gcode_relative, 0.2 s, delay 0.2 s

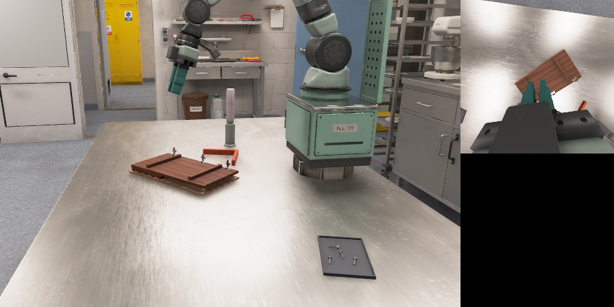R 480 28 281, 30 10 -95, 33 -94 0, 13. Camera 513 1210 443, -16 -94 -29, -99 16 0

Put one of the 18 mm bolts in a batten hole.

G91 G1 X-6.4 Y44.5 Z-6.0 A0.8 B-1.8 C5.5 S13.2
